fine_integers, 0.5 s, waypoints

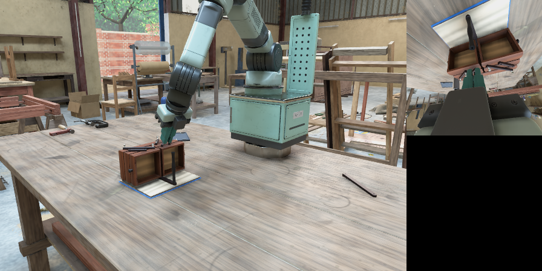R 484 -53 144, -8 -53 -85, 99 -15 0, 6. Camera 1030 668 389, -68 -69 -26, -71 70 -1
48380,-5265,14379,20588,17676,-5931,619

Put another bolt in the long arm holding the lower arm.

48384,-6232,13931,20559,17730,-5910,381
